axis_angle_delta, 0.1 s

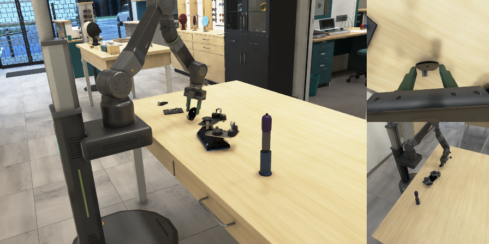R 485 108 61, -17 8 -98, 50 -85 -15, 50. Base. Camera -254 -1373 619, 39 85 -35, 90 -44 -7

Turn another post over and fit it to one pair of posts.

position: -0.2 -0.1 0.3; rotation: 0.50 -0.82 0.26 9.3; gripper: 4.0
